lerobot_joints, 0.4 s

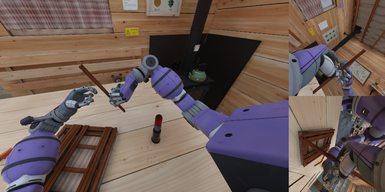R joints 68 38 -14 100 109 -90 -144, 517 -119 252, 58 76 -30, -81 50 -29, 1, tips 18 36 106, 18 58 107, 6 45 63, -10 43 56. L joints 72 3 -19 57 129 -77 -10, 537 -61 272, -64 -74 22, -75 53 -40, 23, tips 15 -28 124, 24 -66 125, 6 -66 126, -10 -40 66. Torso joints 381. Base. Head -37 39. Camera 170 -51 512, 63 -47 -62, -60 -80 0
{"right_j1.pos": 67.9, "right_j2.pos": 38.4, "right_j3.pos": -13.9, "right_j4.pos": 99.7, "right_j5.pos": 109.2, "right_j6.pos": -89.6, "right_j7.pos": -144.1, "right_grip.pos": 1, "right_thumb_x.pos": 18.0, "right_thumb_y.pos": 35.9, "right_thumb_z.pos": 106.1, "right_index_x.pos": 18.4, "right_index_y.pos": 58.1, "right_index_z.pos": 107.1, "right_middle_x.pos": 6.3, "right_middle_y.pos": 44.9, "right_middle_z.pos": 62.7, "right_ring_x.pos": -9.9, "right_ring_y.pos": 42.8, "right_ring_z.pos": 56.1, "left_j1.pos": 72.1, "left_j2.pos": 2.8, "left_j3.pos": -19.3, "left_j4.pos": 57.0, "left_j5.pos": 128.6, "left_j6.pos": -77.3, "left_j7.pos": -10.1, "left_grip.pos": 24, "left_thumb_x.pos": 15.0, "left_thumb_y.pos": -27.7, "left_thumb_z.pos": 124.2, "left_index_x.pos": 23.7, "left_index_y.pos": -66.3, "left_index_z.pos": 125.4, "left_middle_x.pos": 6.4, "left_middle_y.pos": -66.0, "left_middle_z.pos": 125.7, "left_ring_x.pos": -10.2, "left_ring_y.pos": -40.4, "left_ring_z.pos": 65.8, "t1.pos": 381.0, "forward.pos": 0.0, "left.pos": 0.0, "turn_left.pos": 0.0, "pan.pos": -36.6, "tilt.pos": 38.6}

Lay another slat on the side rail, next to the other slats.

{"right_j1.pos": 67.8, "right_j2.pos": 37.7, "right_j3.pos": -14.0, "right_j4.pos": 102.9, "right_j5.pos": 107.3, "right_j6.pos": -88.7, "right_j7.pos": -147.0, "right_grip.pos": 0, "right_thumb_x.pos": 18.4, "right_thumb_y.pos": 42.8, "right_thumb_z.pos": 102.9, "right_index_x.pos": 19.5, "right_index_y.pos": 51.2, "right_index_z.pos": 103.5, "right_middle_x.pos": 6.3, "right_middle_y.pos": 44.7, "right_middle_z.pos": 62.8, "right_ring_x.pos": -9.9, "right_ring_y.pos": 42.4, "right_ring_z.pos": 56.2, "left_j1.pos": 69.5, "left_j2.pos": 2.3, "left_j3.pos": -20.0, "left_j4.pos": 62.7, "left_j5.pos": 127.4, "left_j6.pos": -74.1, "left_j7.pos": -8.2, "left_grip.pos": 24, "left_thumb_x.pos": 15.1, "left_thumb_y.pos": -27.5, "left_thumb_z.pos": 124.2, "left_index_x.pos": 23.7, "left_index_y.pos": -66.4, "left_index_z.pos": 125.4, "left_middle_x.pos": 6.3, "left_middle_y.pos": -66.1, "left_middle_z.pos": 125.6, "left_ring_x.pos": -10.2, "left_ring_y.pos": -40.3, "left_ring_z.pos": 65.4, "t1.pos": 381.1, "forward.pos": -0.1, "left.pos": 0.0, "turn_left.pos": 0.0, "pan.pos": -36.6, "tilt.pos": 38.6}
